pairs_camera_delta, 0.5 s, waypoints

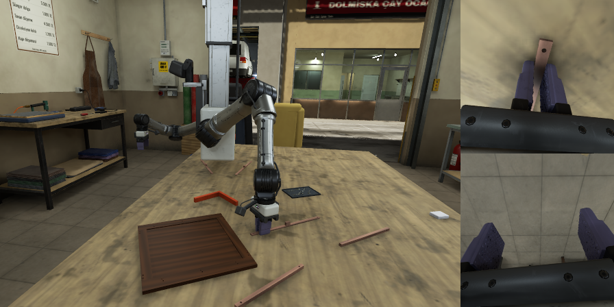R -563 -47 1709, -2 97 25, 2 25 -97, 94. L 109 253 883, -2 97 25, -43 -23 87, 13. Base. Camera 1235, 2 -97 -25

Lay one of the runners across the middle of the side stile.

R: position x=+0 y=+0 z=+0 | L: position x=+0 y=-10 z=-6 rotation rx=-0.1 ry=+3.2 rz=+0.8 grip=-3 | base forward=+0 left=+0 turn_left=+0.0
